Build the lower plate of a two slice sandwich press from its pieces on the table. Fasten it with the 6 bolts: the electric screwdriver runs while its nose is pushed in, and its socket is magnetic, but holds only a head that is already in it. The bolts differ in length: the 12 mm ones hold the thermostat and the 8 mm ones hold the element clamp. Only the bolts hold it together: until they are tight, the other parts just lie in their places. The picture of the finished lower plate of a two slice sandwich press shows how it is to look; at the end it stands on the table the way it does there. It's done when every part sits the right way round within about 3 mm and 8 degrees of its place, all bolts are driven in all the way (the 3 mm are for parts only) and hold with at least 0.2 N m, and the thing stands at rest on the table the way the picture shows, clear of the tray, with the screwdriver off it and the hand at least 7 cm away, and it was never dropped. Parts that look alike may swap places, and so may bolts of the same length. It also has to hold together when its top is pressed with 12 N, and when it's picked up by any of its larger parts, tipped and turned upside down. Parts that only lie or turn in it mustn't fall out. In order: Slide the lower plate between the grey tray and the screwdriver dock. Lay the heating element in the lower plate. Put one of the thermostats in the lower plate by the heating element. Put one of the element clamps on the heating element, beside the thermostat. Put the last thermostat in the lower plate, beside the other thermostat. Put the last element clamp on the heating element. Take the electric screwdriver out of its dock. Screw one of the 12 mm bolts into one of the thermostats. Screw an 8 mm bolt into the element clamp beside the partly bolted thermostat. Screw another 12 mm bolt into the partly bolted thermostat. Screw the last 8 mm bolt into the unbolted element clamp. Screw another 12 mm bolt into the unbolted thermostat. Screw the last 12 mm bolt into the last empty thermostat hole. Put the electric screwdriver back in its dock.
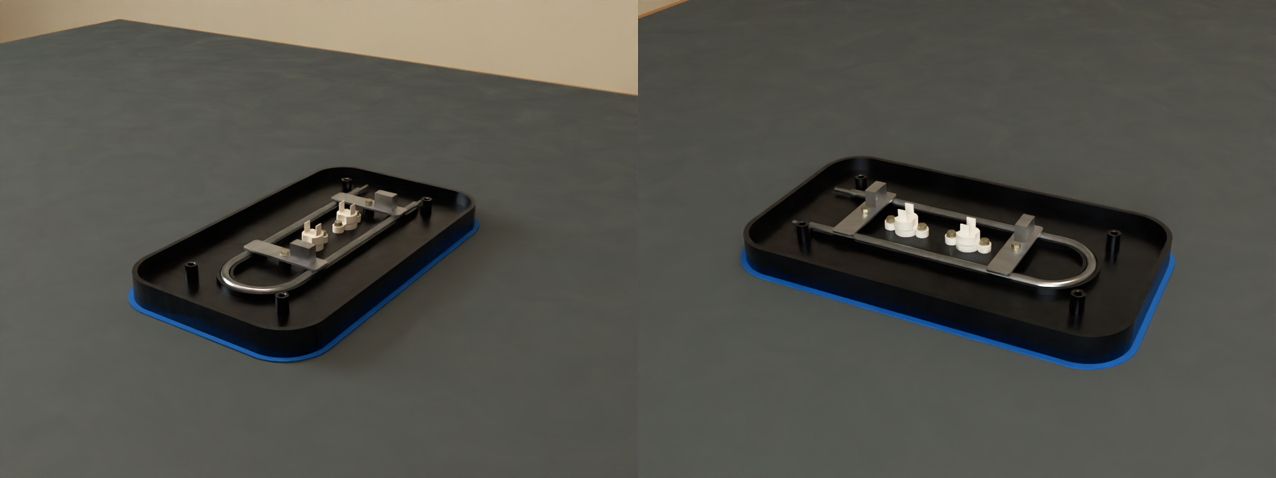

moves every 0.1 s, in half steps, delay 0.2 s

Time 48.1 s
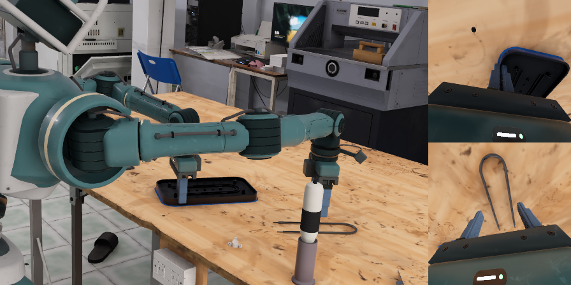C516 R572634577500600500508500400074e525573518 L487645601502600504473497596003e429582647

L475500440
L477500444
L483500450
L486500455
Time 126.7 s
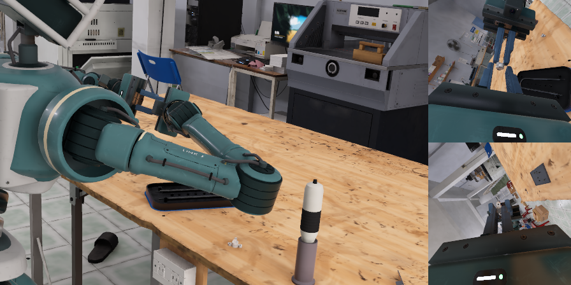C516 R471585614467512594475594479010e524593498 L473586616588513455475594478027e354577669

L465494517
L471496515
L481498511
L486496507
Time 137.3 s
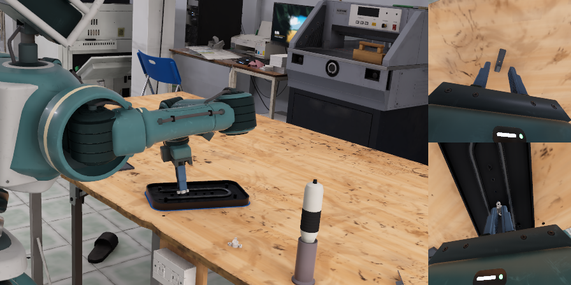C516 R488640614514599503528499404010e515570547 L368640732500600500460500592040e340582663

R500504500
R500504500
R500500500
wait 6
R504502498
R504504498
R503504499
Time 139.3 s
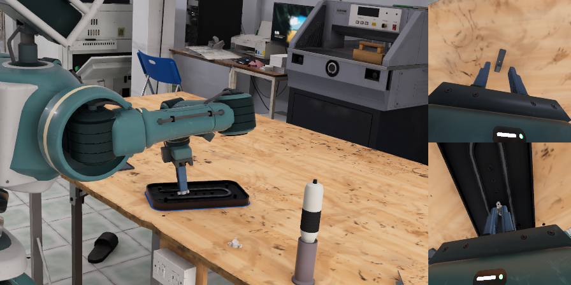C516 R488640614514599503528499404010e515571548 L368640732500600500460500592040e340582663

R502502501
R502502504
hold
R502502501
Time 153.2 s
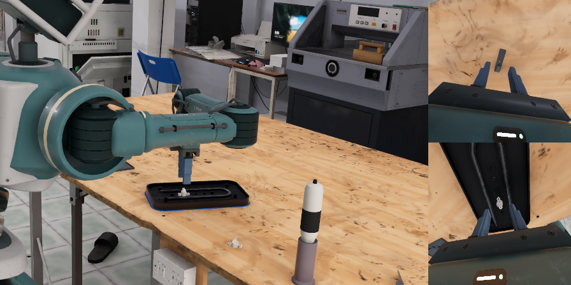C516 R489634615500600500528500404041e517576545 L368640732500600500460500592037e340582663

L506510502
L506510502500502500500
L508508503500502500500
L508508503
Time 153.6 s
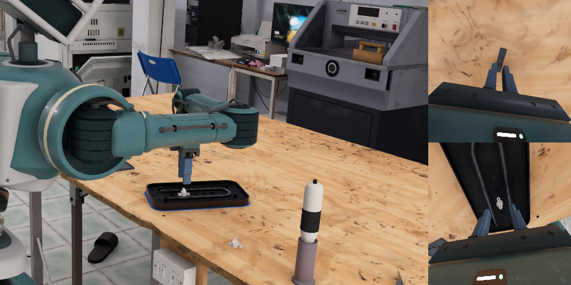C516 R489634615500600500528500404041e517576545 L369641733500600500461500592013e341582664

L508508503500502500500
L506510502
L505510503500502500500
L505510503
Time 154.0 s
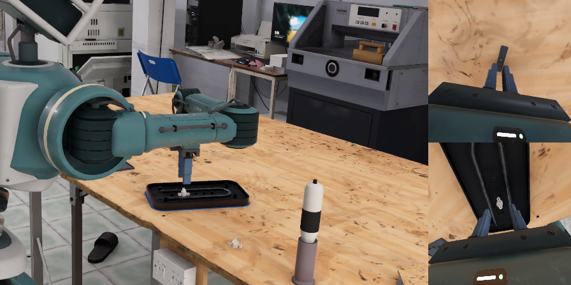C516 R489634615500600500528500404041e517576545 L371643733500600499462501593013e342583664

L503508502
L502508501
L500508500
L500510500
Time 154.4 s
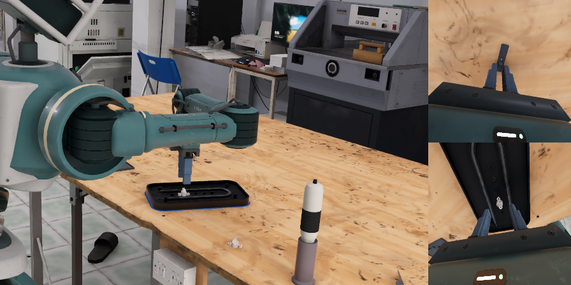C516 R489634615500600500528500404041e517576545 L372645734500600499463501593013e344584665

L500510500
L500510500
L500508500
L500508500
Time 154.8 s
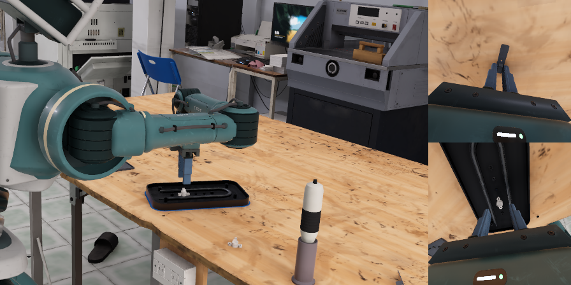C516 R489634615500600500528500404041e517576545 L372647734500600499463501593013e344585665

L500500500
hold
hold
hold
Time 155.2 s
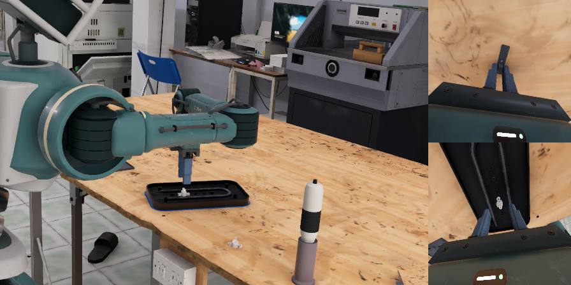C516 R489634615500600500528500404041e517576545 L372648734500600499463501593013e344585665

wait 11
L500500500500500500487
hold
hold
hold
hold
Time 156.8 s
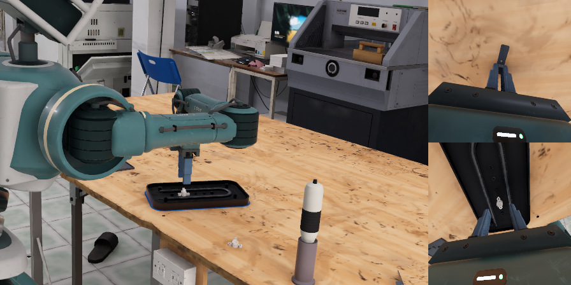C516 R489634615500600500528500404041e517576545 L372648734500600500463500593007e344585665

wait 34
R501498498500500500503 L500498500
R505492489500502500500 L501480498
R510484473500506500496 L501458496
R522486448500512500500 L507440490500498500500
R534494427500518500500 L517438482500494500500
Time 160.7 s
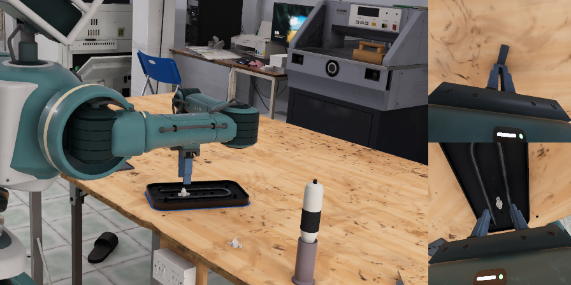C516 R489634614500600499528500404044e517576544 L372646734500600499463501593007e344585665

R540500414500522500500 L535452461500486500500
R541502409500522500500 L553468442500478500500
R539502408500522500500 L565484428498474499500
R541502409499522502500 L568494425498472499500
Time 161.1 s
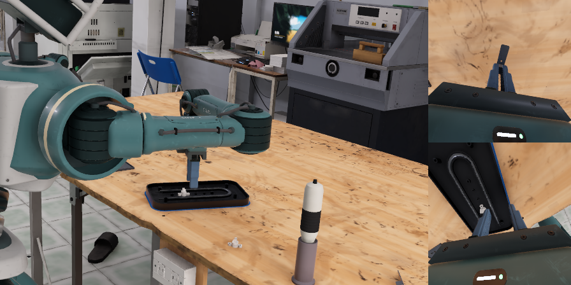C516 R495632600500600500516500401040e523575530 L376635729500600500458500591007e340581663

R541500409499522502500 L568498425497472501500
R539498408500522500500 L570500426498472499500
R540498407498520499500 L571502425498472499500
R543500409498520499500 L572504423498470499500
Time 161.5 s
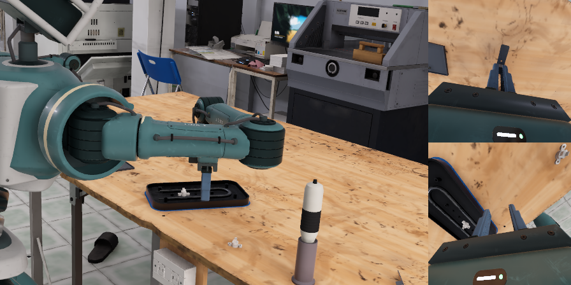C516 R504632581499600500500500400040e526575509 L389632714500600500441500581007e336580662

R545500410499522502500 L571502422498470499500
R543500413499522502500 L571500422498472499500e524506511
R533504424500518500500 L571498422500472500500
R525510440498514499500 L572500423500470500500
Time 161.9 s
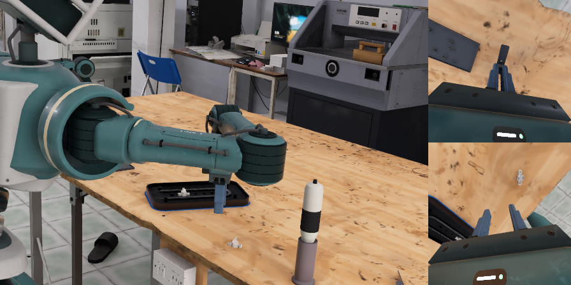C516 R513632562500600501485500401040e523576487 L404633698500600500426500567007e339582663

R515516462 L570500424498470499500
R508518484500504500500 L568500425498472499500
R502518497 L568498425498472499500
R500514500 L571500422499470502500e565516514
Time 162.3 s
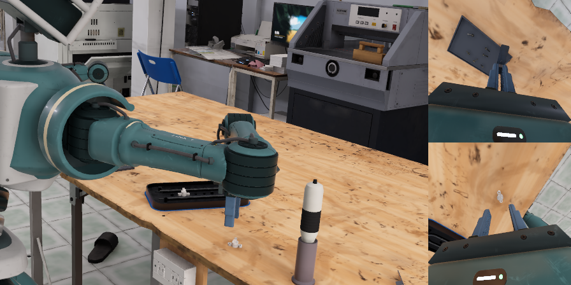C516 R518634549500600500475500403040e518576473 L419633682500600500413500550007e346585666

R500508500 L571500422499470502500
L571500422500472500500
L571500422498472499500
L571498425498470499500
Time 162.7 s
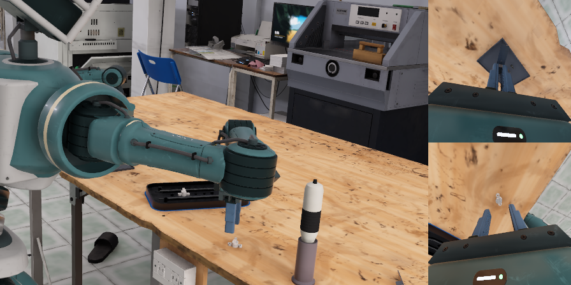C516 R519636548500600501474501404040e518576473 L434632666500600500405500531007e360588669

L570500424500470500500e588514498
Re502498501 L568500423500472500500e587500495
L568500423500472500500e585490491
L568500425498470499500
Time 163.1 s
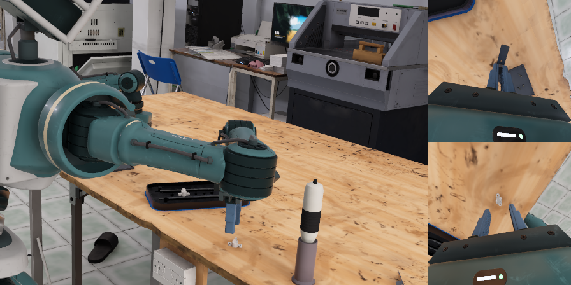C516 R519637548500600501474501404040e518576473 L449632650500600500401500510007e378593669

R498502499 L570502424498470499500
L571500422498472499500e588496472
L571500422501472498500e587478469
L568504425501472498500
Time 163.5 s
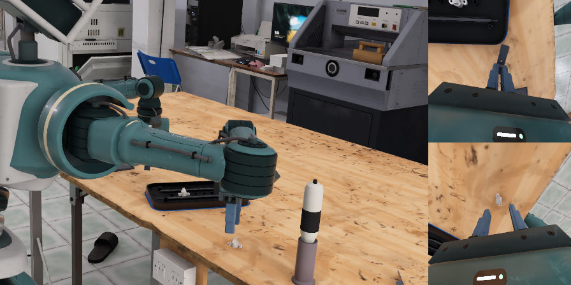C516 R519636548500600501474500404040e518575473 L463633634500600499401500489007e397593665

L554514440500478500500
L536528459498486499500
L519530479498492499500
L507528490
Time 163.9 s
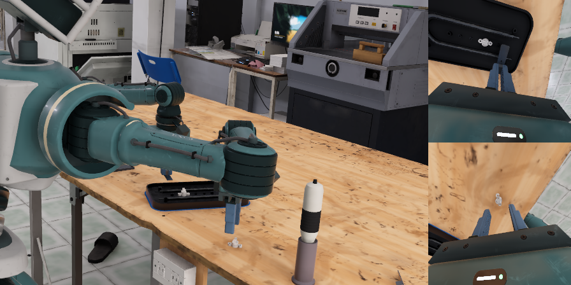C516 R519637548500600501474501404040e518575472 L477634619500600500404500471007e414591658

L501520498
L500514500
L499508502
hold
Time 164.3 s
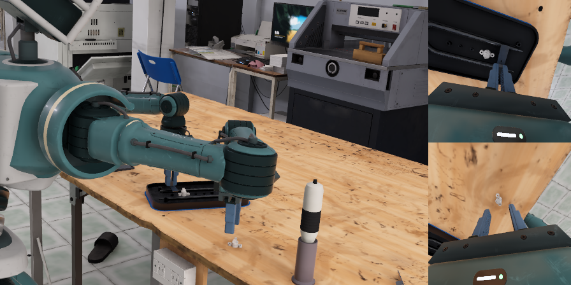C516 R519637548500600501474501404040e518575473 L479640616500600499405500468007e416594655

hold
hold
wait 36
L500504500503500499500
L502508501
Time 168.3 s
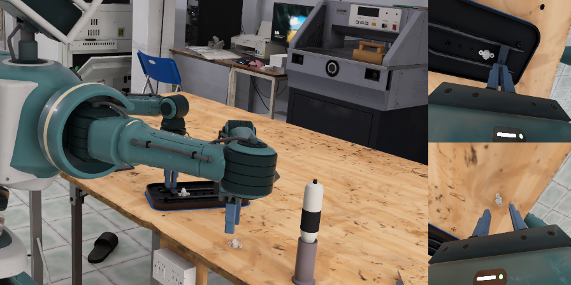C516 R519636548500600501474501404040e518575472 L479641616500600499405500468007e415594655

L500510500502498501500
L500508500
L500506500
L501506498
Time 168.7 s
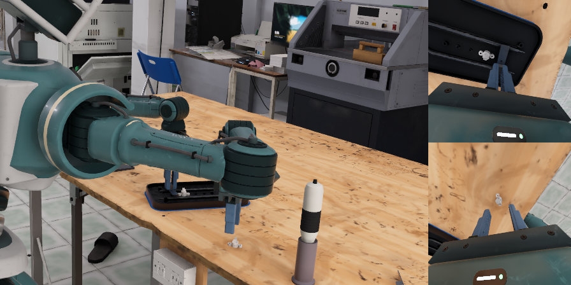C516 R519637548500600501474501404040e518575472 L479642616500600501406500467007e416595655

L500506500
L500506500
L498506499
L498506499
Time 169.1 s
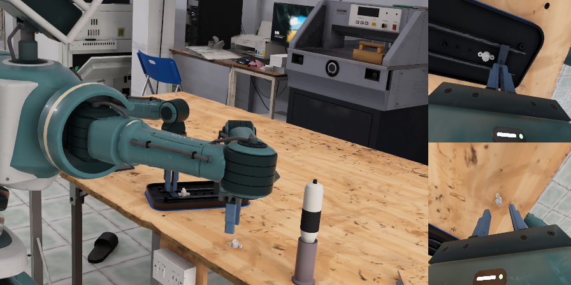C516 R519637548500600501474501404040e518575472 L480643616500600501406500467007e416595655

L500500500
hold
hold
hold
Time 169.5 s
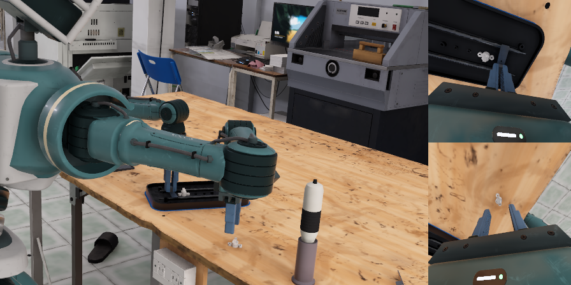C516 R519637548500600501474501404040e518575472 L479644616500600501406500467007e416596655

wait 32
L500500500500500500514
L500500500500500500506
L500500500500500500527
L500490500
L500476500
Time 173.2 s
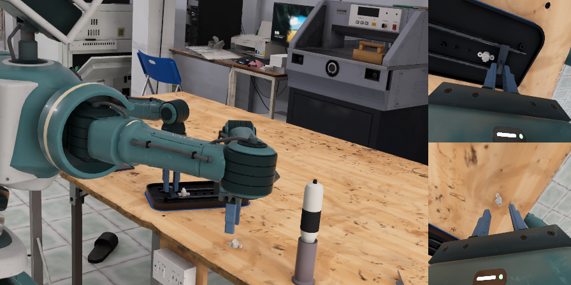C516 R519636548500600501474501404040e518575472 L480644616500600501406500467013e416596655

L500470500
L499470502
L499476502
L500482500
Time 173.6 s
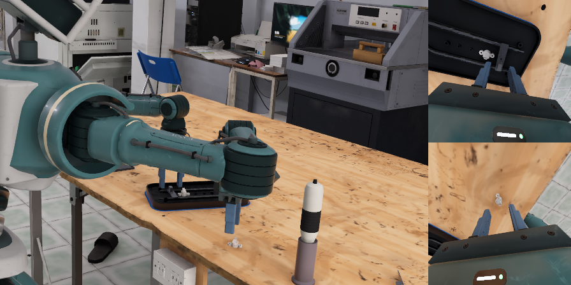C516 R519636548500600501474501404040e518575472 L479640616500600501406500467038e416594655

L501488498
L500494500
hold
hold
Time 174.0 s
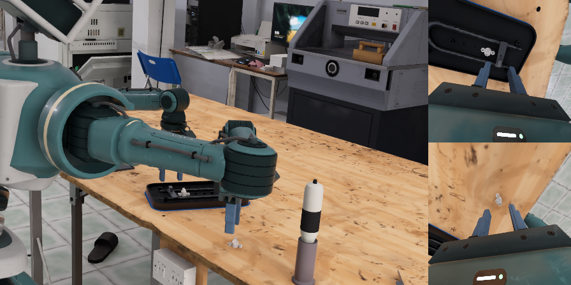C516 R519637548500600501474501404040e518575472 L479636616500600501406500467038e416592655

hold
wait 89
R500500500500500500474
R501504498
R504508498
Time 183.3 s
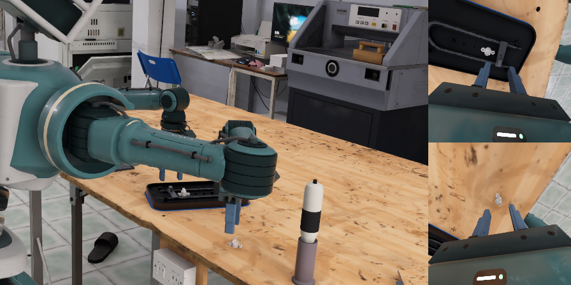C516 R519636548500600501474501404040e518575472 L479636616500600501406500467038e416592655

R506510499500498500500
R506510499
R506510499500498500500
R506510499
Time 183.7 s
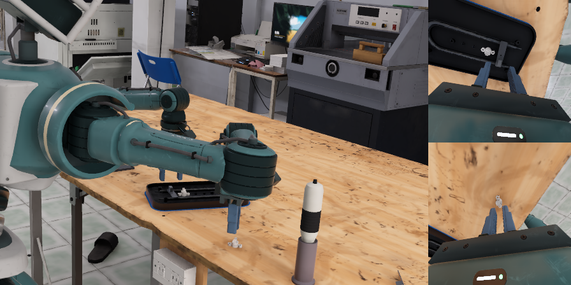C516 R519638548500600501475501403014e518576472 L479636616500600501406500467038e416592655

R504510501500498500500
R503510499
R503510499
R503508499
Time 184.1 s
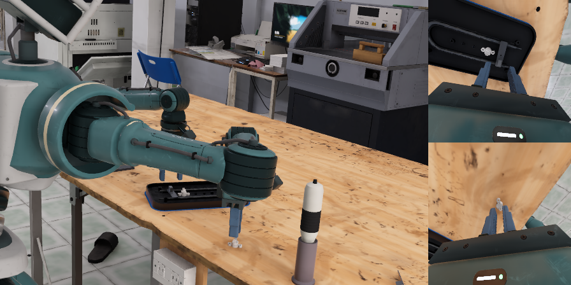C516 R520640548500600501476501403014e518576472 L479636616500600501406500467038e416592655

R503508499
R501508498
R500510500
R500510500
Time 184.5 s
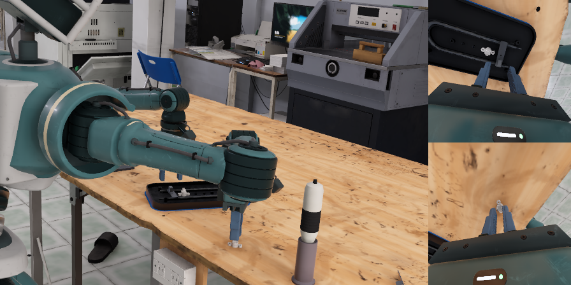C516 R521642548500600501476501403014e518577472 L479636616500600501406500467038e416592655

R500510500
R500508500
R500508500
R500508500
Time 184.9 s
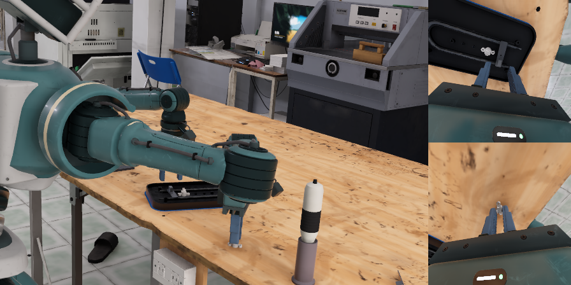C516 R521644547500600501476501403014e518577473 L479636616500600501406500467038e416592655

R500500500
hold
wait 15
R500500500500500500486
hold
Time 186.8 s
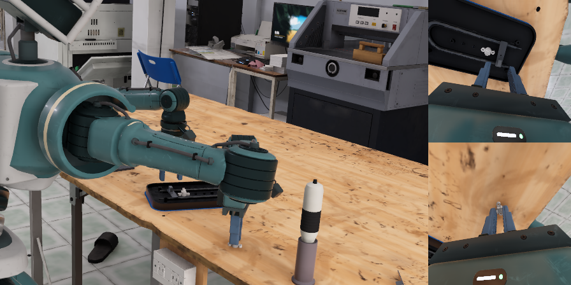C516 R521644548500600501476501403014e518578473 L479636616500600501406500467038e416592655

hold
hold
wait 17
R500484500 L492488504
R499462502 L481474511
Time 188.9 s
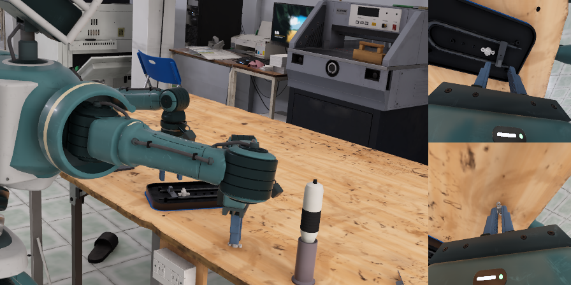C516 R521644548500600501476501403010e518578473 L479636616500600501406500467038e416592655

R497446512500496500500 L457466525e461478530
R492442526498494499500 L431470536e437466545
R480456552499488497500 L417476546
R470476578499482494500 L413478548
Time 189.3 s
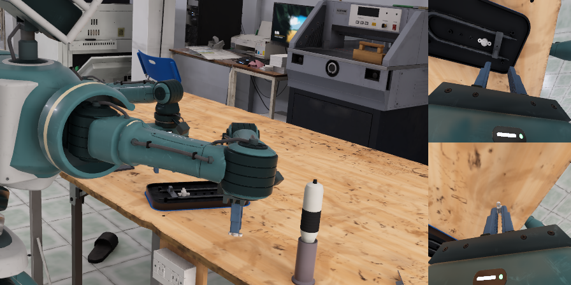C516 R520636549500600501477501403010e518576473 L473630620500600501406500467038e413590658

R467494593500480493500 L413476548
R470500600500480493500e526494606 L413476553e402482529
R471500598502480494500 L411472554
R472500597502478494500 L411470554
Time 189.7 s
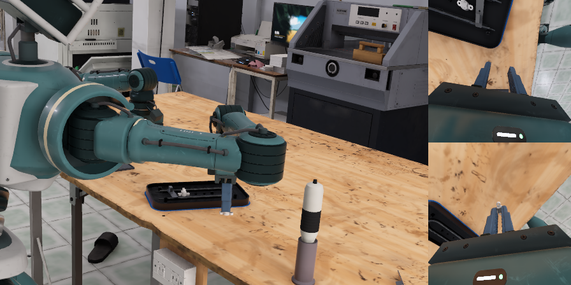C516 R514632565504600500489501401010e524575488 L455625630500600501406501467038e395586667

R472502594502478494500 L411472551
R472502597502480494500 L412474550
R471502598500480493500 L413476548
R470502600500478493500 L416476548
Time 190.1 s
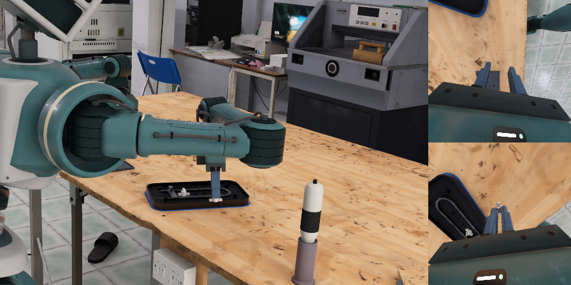C516 R509632586508600501505501400010e526575510 L436619641500600501406501467038e372582671

R469500597502478494500 L426480543
R472500594502480494500 L440484532
R477508578502484494500 L457490522
R481516557501488496500 L473492516
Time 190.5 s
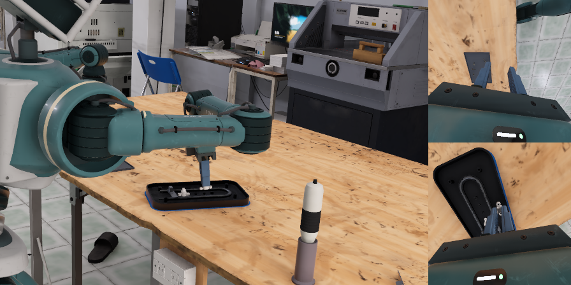C516 R502632606512599503520500402010e522575532 L420615650500600500406500467038e351578668

R491522532501492498500 L483496511
R496522517 L488496507
R499520504 L492498504
R500514500
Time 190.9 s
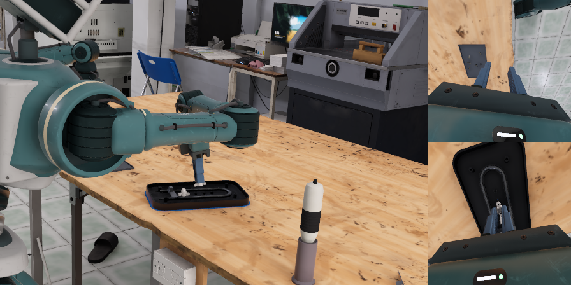C516 R499636617514599504528500404010e517576544 L414613653500600500406500467038e343576665

hold
hold
R500500500
hold
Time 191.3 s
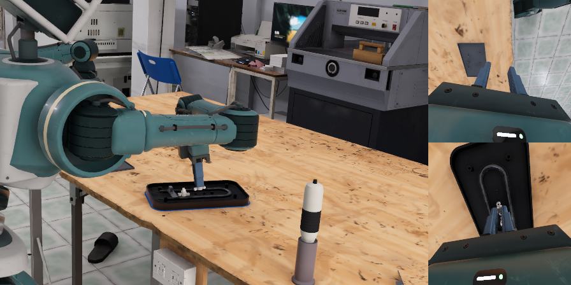C516 R499638617514599504528500404010e517578544 L414613653500600500406500467038e342576664

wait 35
R500504500
R500508500
R500510500498500499500
R500510500
R499508502
hold
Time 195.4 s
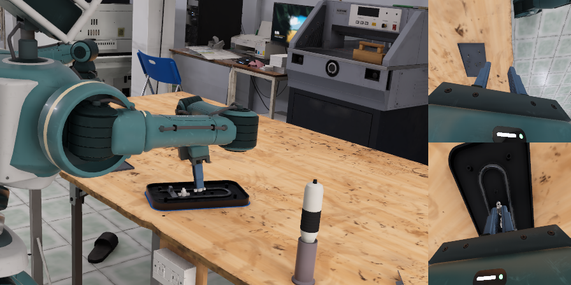C516 R499639617515599504528499404010e516578545 L414613653500600500406500467038e342576665

R500504500
R500504500
R500506500
R500500500
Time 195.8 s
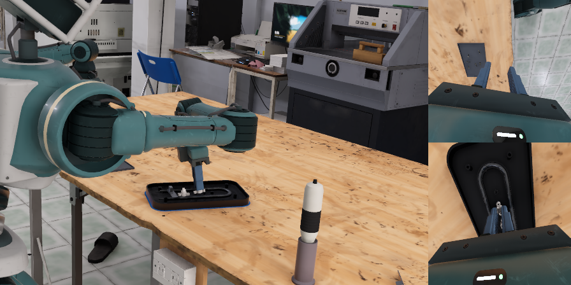C516 R499640618515599503528499404010e516579545 L414613653500600500406500467038e342576665

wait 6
R502502501
R502504504501498498500
R503504502
R503504499
R504504498
R505504496
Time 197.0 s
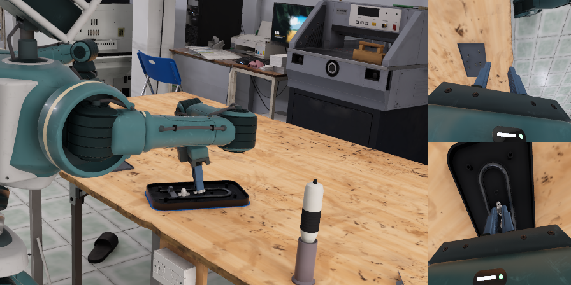C516 R499640618515599503528499404010e516579545 L414613653500600500406500467038e342576665

R504504498
R504504501
R503504502
R502504504
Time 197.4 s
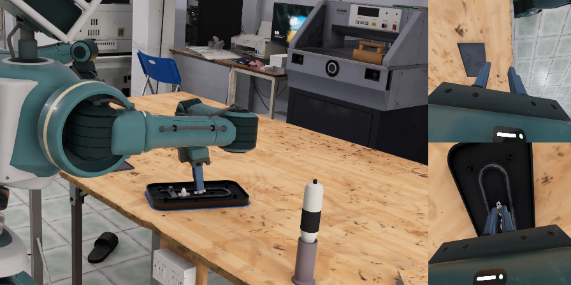C516 R499640618515599504529500404010e517579545 L414613653500600500406500467038e342576665

hold
R503502499
R504502498
R505502496
